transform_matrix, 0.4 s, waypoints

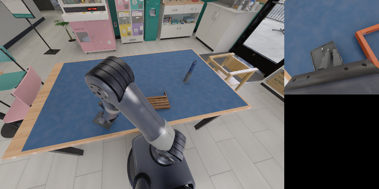R 373 366 19, 45 45 -77, 71 -70 0, 12. Base. Camera 13 139 687, 59 -12 -80, -20 -98 0
matrix: 0.542 0.709 0.451 0.373 0.546 -0.705 0.454 0.366 0.640 0.000 -0.769 0.019; gripper: 0.012
base: 0.000 0.000 0.000

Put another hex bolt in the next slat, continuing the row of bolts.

matrix: 0.546 0.708 0.449 0.373 0.540 -0.706 0.458 0.366 0.641 -0.007 -0.768 0.018; gripper: 0.009
base: 0.000 -0.001 0.000
